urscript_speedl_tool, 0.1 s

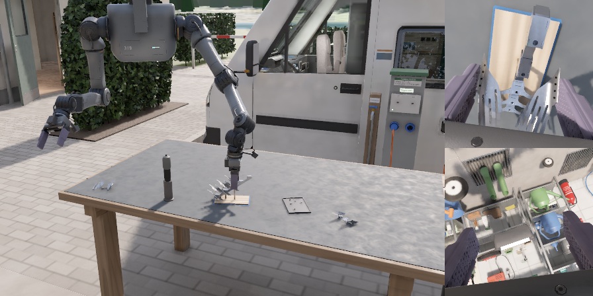R -714 508 1631, -12 65 -75, 93 -19 -31, 94. L 48 731 1730, -1 100 1, -10 1 -99, 83. Base. Camera 820, 0 31 95, 100 1 0

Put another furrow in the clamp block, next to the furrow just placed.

speedl(in_tool([0.000, 0.000, 0.000, 0.00, 0.00, 0.00]), a=5) # right
rq_move(0) # right
speedl(in_tool([0.000, 0.000, 0.000, 0.00, 0.00, 0.00]), a=5) # left
rq_move(0) # left
set_base([0.000, 0.000, 0.00])
